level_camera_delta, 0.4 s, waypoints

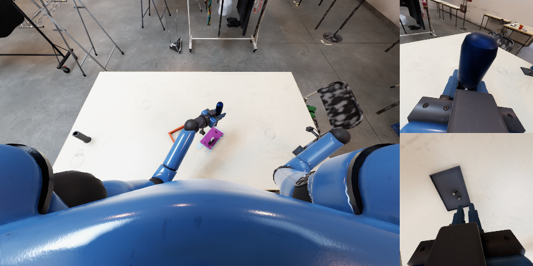R 613 762 262, -2 100 4, -86 0 -51, 14. L 121 639 453, 72 34 61, 65 0 -76, 35. Base. Head 0 63. Camera 821, 0 89 45, 100 0 0

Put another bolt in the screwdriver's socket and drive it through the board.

R524499493495504498500 L500499500500500500465 B500500500 E501500
